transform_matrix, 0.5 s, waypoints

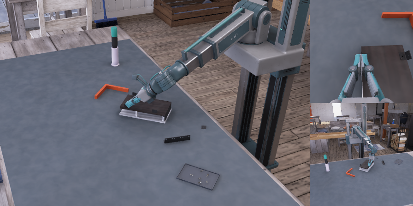R 711 25 74, 55 -50 -67, -67 -74 0, 1. Base. Camera 1324 1510 1097, -38 -75 -54, -90 44 2
matrix: 0.496 -0.672 0.550 0.711 -0.453 -0.741 -0.496 0.025 0.741 -0.003 -0.672 0.074; gripper: 0.001
base: 0.000 0.000 0.000

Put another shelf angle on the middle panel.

matrix: 0.496 -0.672 0.550 0.712 -0.453 -0.741 -0.496 0.022 0.741 -0.004 -0.672 0.074; gripper: 0.000
